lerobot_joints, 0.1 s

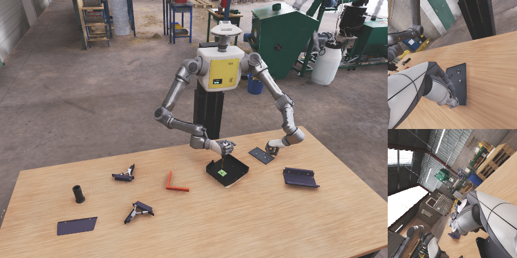R joints 21 41 -23 102 114 -22 26, 661 -127 969, 1 100 4, 100 -1 3, 0, tips 22 61 117, 21 38 77, 6 37 76, -10 33 70. L joints 49 29 -37 70 88 -99 -90, 631 168 797, -2 0 -100, 63 77 -1, 0, tips 19 -44 122, 20 -56 123, 7 -48 68, -11 -47 60. Torso joints 730. Base. Camera 1674 -729 1892, -77 26 -58, 29 95 4
{"right_j1.pos": 21.1, "right_j2.pos": 40.6, "right_j3.pos": -23.1, "right_j4.pos": 101.7, "right_j5.pos": 113.7, "right_j6.pos": -22.3, "right_j7.pos": 25.7, "right_grip.pos": 0, "right_thumb_x.pos": 21.9, "right_thumb_y.pos": 61.1, "right_thumb_z.pos": 116.7, "right_index_x.pos": 21.1, "right_index_y.pos": 37.9, "right_index_z.pos": 77.0, "right_middle_x.pos": 5.6, "right_middle_y.pos": 36.8, "right_middle_z.pos": 76.1, "right_ring_x.pos": -10.0, "right_ring_y.pos": 33.1, "right_ring_z.pos": 70.0, "left_j1.pos": 49.0, "left_j2.pos": 29.1, "left_j3.pos": -37.2, "left_j4.pos": 70.2, "left_j5.pos": 88.3, "left_j6.pos": -99.3, "left_j7.pos": -90.4, "left_grip.pos": 0, "left_thumb_x.pos": 18.6, "left_thumb_y.pos": -44.2, "left_thumb_z.pos": 122.1, "left_index_x.pos": 19.7, "left_index_y.pos": -56.0, "left_index_z.pos": 122.7, "left_middle_x.pos": 6.8, "left_middle_y.pos": -48.2, "left_middle_z.pos": 67.9, "left_ring_x.pos": -10.9, "left_ring_y.pos": -46.8, "left_ring_z.pos": 60.4, "t1.pos": 730.3, "forward.pos": 0.0, "left.pos": 0.0, "turn_left.pos": 0.0}

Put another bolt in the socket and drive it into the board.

{"right_j1.pos": 21.3, "right_j2.pos": 40.9, "right_j3.pos": -23.3, "right_j4.pos": 101.8, "right_j5.pos": 113.5, "right_j6.pos": -22.2, "right_j7.pos": 25.9, "right_grip.pos": 0, "right_thumb_x.pos": 24.2, "right_thumb_y.pos": 70.8, "right_thumb_z.pos": 111.4, "right_index_x.pos": 22.1, "right_index_y.pos": 48.0, "right_index_z.pos": 59.1, "right_middle_x.pos": 5.1, "right_middle_y.pos": 47.8, "right_middle_z.pos": 62.1, "right_ring_x.pos": -11.4, "right_ring_y.pos": 46.2, "right_ring_z.pos": 57.2, "left_j1.pos": 46.3, "left_j2.pos": 30.2, "left_j3.pos": -34.0, "left_j4.pos": 75.6, "left_j5.pos": 88.8, "left_j6.pos": -95.2, "left_j7.pos": -92.0, "left_grip.pos": 0, "left_thumb_x.pos": 18.7, "left_thumb_y.pos": -47.2, "left_thumb_z.pos": 120.7, "left_index_x.pos": 20.1, "left_index_y.pos": -53.1, "left_index_z.pos": 121.4, "left_middle_x.pos": 6.8, "left_middle_y.pos": -48.0, "left_middle_z.pos": 67.9, "left_ring_x.pos": -10.9, "left_ring_y.pos": -46.9, "left_ring_z.pos": 60.5, "t1.pos": 730.4, "forward.pos": 0.0, "left.pos": 0.1, "turn_left.pos": 0.0}
